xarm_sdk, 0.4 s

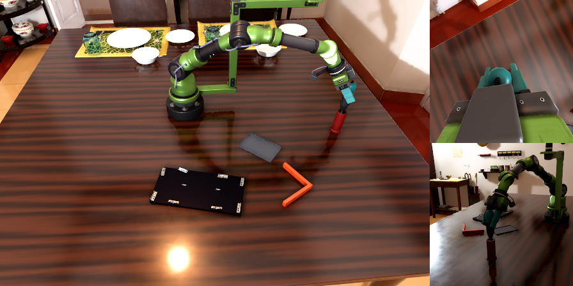R 201 638 175, 17 55 -82, 96 -29 1, 40. Camera 1111 41 865, -71 6 -70, 9 100 0
arm.set_servo_cartesian([200.9, 638.0, 174.9, 179.5, -35.3, 73.4])
arm.set_gripper_position(358)

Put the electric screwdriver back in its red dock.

arm.set_servo_cartesian([201.0, 638.2, 172.8, 179.4, -35.3, 73.3])
arm.set_gripper_position(268)
